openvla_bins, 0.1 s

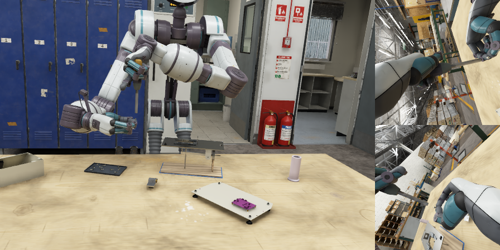R -189 -6 1248, 94 0 35, 33 38 -87, 0, tips 24 49 133, 28 65 135, 9 55 83. L -132 -158 1167, 59 60 -54, 70 -5 71, 0, tips 84 -118 98, 31 -45 93, 8 -44 71. Base. Camera 532, 6 -97 -24

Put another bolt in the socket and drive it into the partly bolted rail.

129 125 128 128 128 128 0 128 128 128 128 128 128 128 128 128 128 128 128 128 128 128 0 128 128 128 128 128 128 128 128 128 128 128 128
